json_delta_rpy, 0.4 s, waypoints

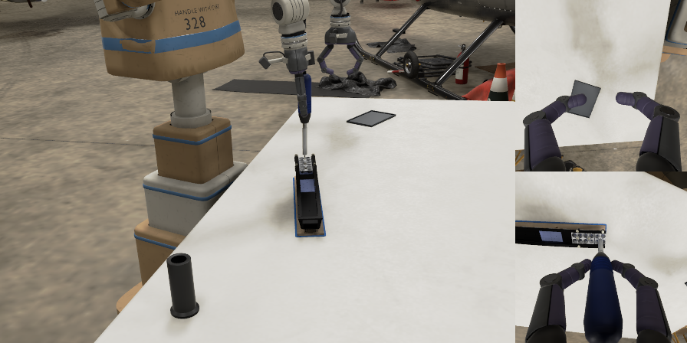R 482 -159 186, 8 6 -99, -49 87 2, 26, tips 0 -21 145, 0 21 146. L 390 258 171, 0 -1 -100, -98 -18 0, 40, tips 0 28 130, 0 -28 131. Base. Camera 1108 -1338 558, -51 78 -37, 85 53 -6

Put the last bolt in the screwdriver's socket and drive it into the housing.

{"right": {"position": {"x": -0.4, "y": -0.6, "z": -1.8}, "grip": 0.09, "thumb": {"thumb_x": 0.0, "thumb_y": 15.8, "thumb_z": -6.0}, "index": {"index_x": 0.0, "index_y": -23.9, "index_z": -10.0}}, "left": {"position": {"x": -0.1, "y": -0.1, "z": 0.1}, "grip": 0.32, "thumb": {"thumb_x": 0.0, "thumb_y": -0.6, "thumb_z": 0.0}, "index": {"index_x": 0.0, "index_y": 0.7, "index_z": -0.1}}, "base": {"forward": 0.0, "left": 0.1, "turn_left": 0.0}}
